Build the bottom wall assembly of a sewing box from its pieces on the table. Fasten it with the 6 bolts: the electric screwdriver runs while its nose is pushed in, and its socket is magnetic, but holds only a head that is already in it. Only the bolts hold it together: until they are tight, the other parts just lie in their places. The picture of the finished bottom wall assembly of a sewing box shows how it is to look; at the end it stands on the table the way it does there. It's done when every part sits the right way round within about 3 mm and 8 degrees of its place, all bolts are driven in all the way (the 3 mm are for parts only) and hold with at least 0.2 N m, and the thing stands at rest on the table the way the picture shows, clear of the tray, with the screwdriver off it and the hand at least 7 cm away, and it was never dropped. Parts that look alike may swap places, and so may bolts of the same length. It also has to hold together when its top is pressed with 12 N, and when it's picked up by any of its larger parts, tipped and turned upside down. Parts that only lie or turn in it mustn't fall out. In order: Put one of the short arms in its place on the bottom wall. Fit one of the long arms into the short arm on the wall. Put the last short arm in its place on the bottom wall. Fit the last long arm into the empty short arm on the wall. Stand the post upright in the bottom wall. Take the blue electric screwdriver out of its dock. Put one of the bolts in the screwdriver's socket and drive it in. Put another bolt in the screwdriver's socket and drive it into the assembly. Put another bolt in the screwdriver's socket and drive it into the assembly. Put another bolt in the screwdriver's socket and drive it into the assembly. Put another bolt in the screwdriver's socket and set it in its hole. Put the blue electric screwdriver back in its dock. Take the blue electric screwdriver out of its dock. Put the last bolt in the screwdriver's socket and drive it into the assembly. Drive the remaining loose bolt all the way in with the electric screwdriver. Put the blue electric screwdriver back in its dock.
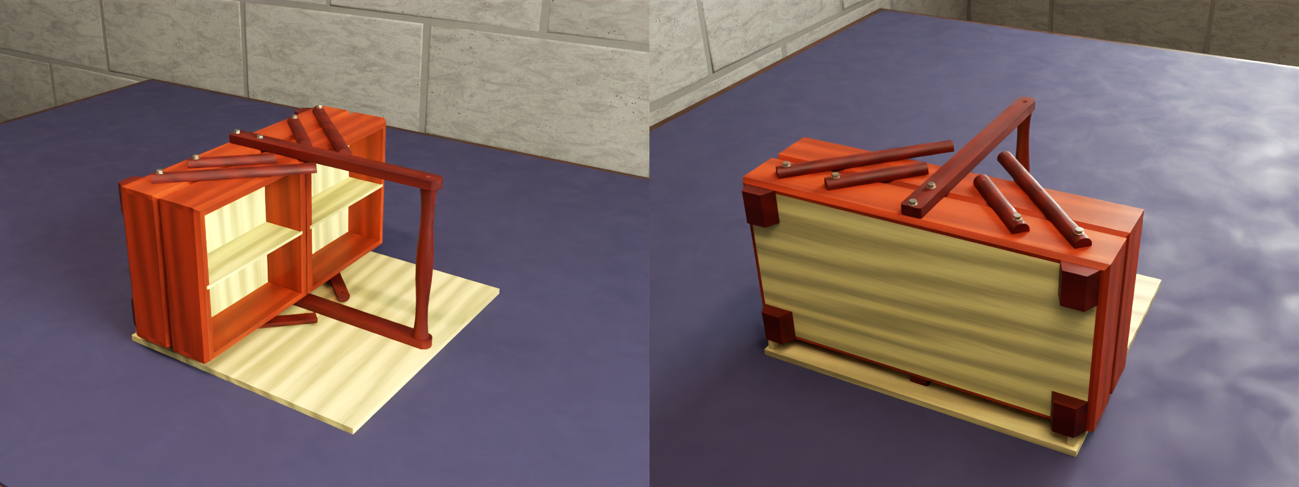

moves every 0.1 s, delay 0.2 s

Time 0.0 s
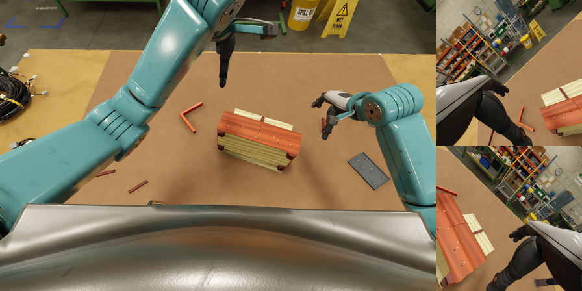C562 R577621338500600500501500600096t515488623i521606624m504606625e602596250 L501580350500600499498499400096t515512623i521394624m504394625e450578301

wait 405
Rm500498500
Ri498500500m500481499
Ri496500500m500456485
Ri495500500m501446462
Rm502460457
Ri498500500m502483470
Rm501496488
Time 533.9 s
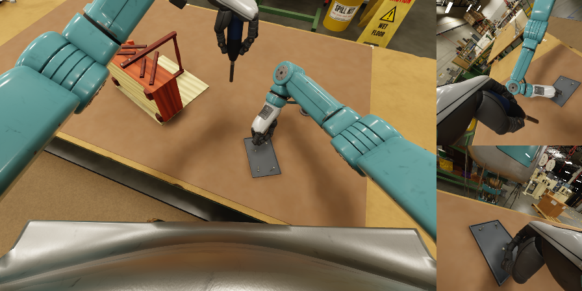C562 R537644331516597479419500441000t518540605i519553606m507545563e569581295 L510575358503600505400503500025t518482624i524441625m506443625e440554311

Lm500509495
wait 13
R499498501499503500500
R499496502497506500500
R498492504495511499500e501492505
R496489506494515499500
R496488506493517499500
R496488506493517499500
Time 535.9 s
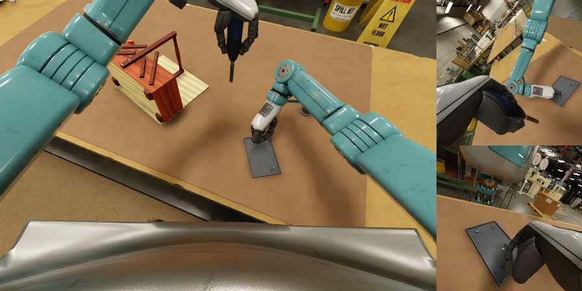C562 R536642332514596474414498448000t518540605i519553606m507545563e569579296 L510575358503600505400503500025t518482624i524441625m506443625e440554310

R497488506493518499500 Li498507498
R496488507493518499500
R496488506492518499500
R496488506492518499500
R497488506492518499500
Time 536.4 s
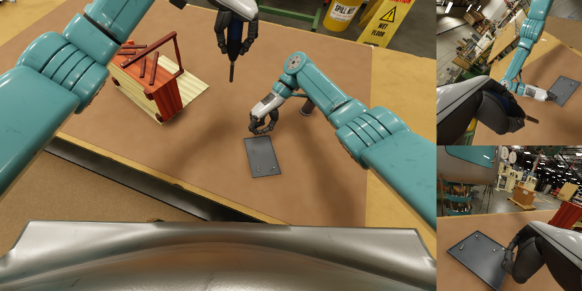C562 R534635335504590457402496482000t518540605i519553606m507545563e570577297 L510575358503600505400503500025t518482624i524441625m506443625e440554311

R497488506493517499500
R496488506493517499500
R496489506492518499500
R496490506492517501500
R496492506492517503500
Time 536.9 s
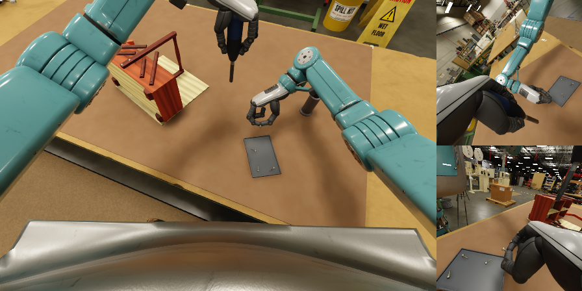C562 R531629338492584447401497511000t518540605i519553606m507545563e573579296 L510575358503600505400503500025t518482624i524441625m506443625e440554310

R494493507492517505500
R494495507492516506500
R493496508492515507500
R492496508491516507500
R492497507491516507500e504507492
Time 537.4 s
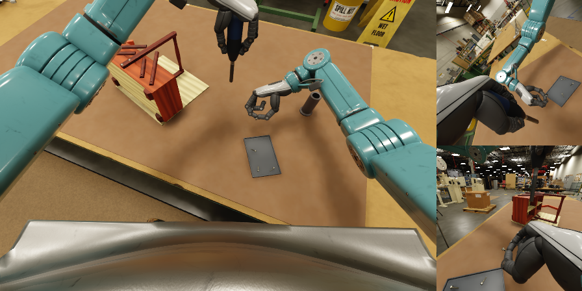C562 R528624341467573440410496544000t518540605i519553606m507545563e576582292 L510575358503600505400503500025t518482624i524441625m506443625e440554311

R492497507492516508500
R493496507492516508500
R493496507492516507500
R492496506492516507500
R492496506492516508500
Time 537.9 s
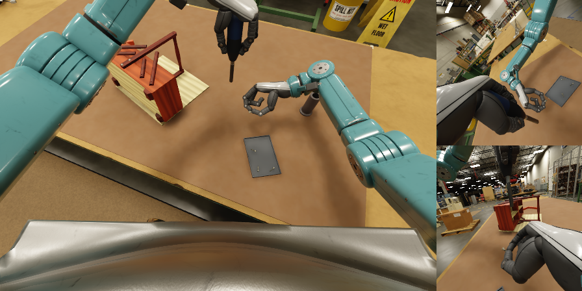C562 R522622345441558443427494568000t518540605i519553606m507545563e577587287 L510575358503600505400503500025t518482624i524441625m506443625e440554310

R492497506492516508500
R492497506492516508500
R491497506492515509500
R491497506493514510500
R490498506494513512500
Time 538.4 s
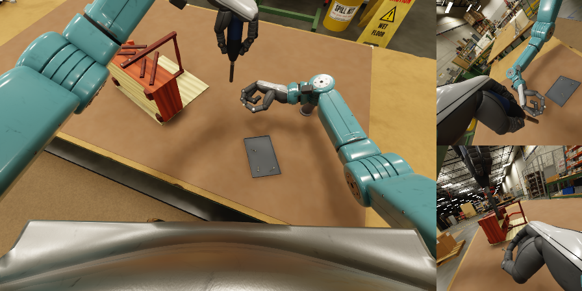C562 R517619349420540456451497587000t518540605i519553606m507545563e577594279 L510575358503600505400503500025t518482624i524441625m506443625e440554310

R490499506495512514500
R490500507495512515500
R489501507496511515500 Li499507498
R489501506496511515500
R489500506496511516500t501505498i501494498
